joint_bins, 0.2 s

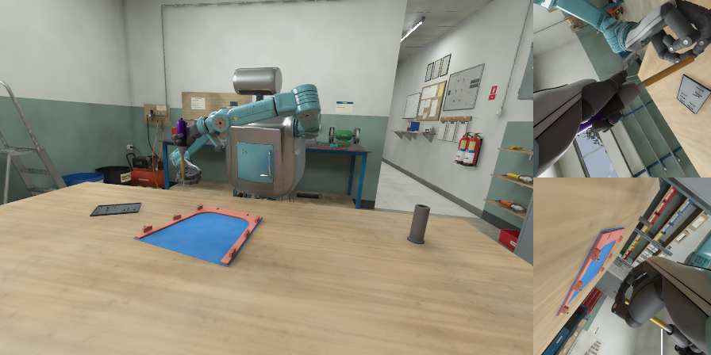R joints 23 50 -32 128 58 -20 -93, 516 -118 105, 95 25 -19, -26 97 -1, 0, tips 19 40 106, 20 53 108, 6 46 62. L joints 122 16 -109 98 122 -3 -94, 554 -150 251, 73 -57 -37, 63 78 4, 0, tips 66 -96 79, 21 -30 75, 5 -27 62. Torso joints 188. Base. Camera 1193 523 353, -89 -39 -24, -41 91 4

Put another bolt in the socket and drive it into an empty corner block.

128 128 128 128 128 128 128 0 128 128 128 128 128 128 128 128 128 98 133 164 119 122 93 104 1 128 128 128 128 128 128 128 128 128 128 128 128 128
